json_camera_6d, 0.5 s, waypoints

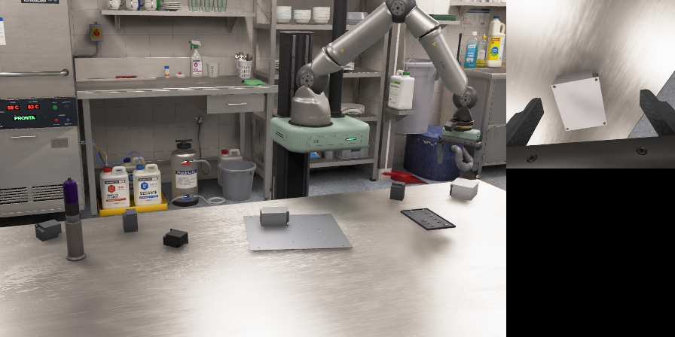R 690 -17 1751, 1 95 31, -74 -20 64, 108. Base. Camera 595, 2 -96 -29
{"arm": {"position": [0.690, -0.017, 1.751], "rotation": [-0.672, 0.234, -0.703, -0.741, -0.205, 0.640], "gripper": 0.108}, "base": [0.000, 0.000, 0.000]}

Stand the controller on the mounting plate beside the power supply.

{"arm": {"position": [0.731, -0.020, 1.763], "rotation": [-0.600, 0.225, -0.768, -0.800, -0.180, 0.572], "gripper": 0.108}, "base": [0.000, 0.000, 0.000]}
